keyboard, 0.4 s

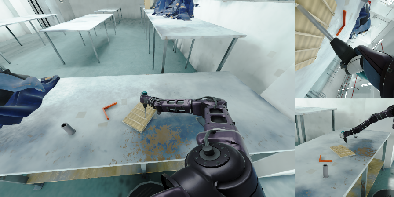R -20 527 551, 1 36 93, -100 7 -1, 0, tips 14 38 101, 17 44 103, 4 39 102, -10 43 102, -23 50 91. Base. Head -34 44. Camera 693, 0 70 71, 100 0 0

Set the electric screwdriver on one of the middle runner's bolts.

> d16 r20 s4 i12
